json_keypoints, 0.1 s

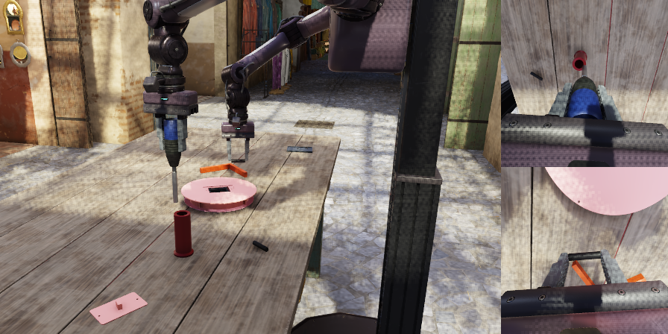R 453 -191 854, 0 -2 -100, 95 31 -1, 48. L 447 342 1028, 0 0 -100, 100 -8 0, 37. Base. Camera 33 1216 1273, 25 -92 -30, -97 -26 1
{"right": {"points": [452.6, -189.1, 973.9, 420.4, -201.4, 854.1, 484.6, -180.4, 853.7]}, "left": {"points": [447.2, 341.8, 1148.1, 475.1, 339.7, 1027.9, 418.4, 344.3, 1028.2]}, "base": [0.0, 0.0, 0.000]}

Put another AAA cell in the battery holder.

{"right": {"points": [459.5, -168.9, 976.8, 431.4, -182.3, 856.9, 487.1, -155.8, 856.8]}, "left": {"points": [447.4, 341.7, 1149.0, 456.9, 341.3, 1029.0, 436.9, 342.9, 1029.1]}}
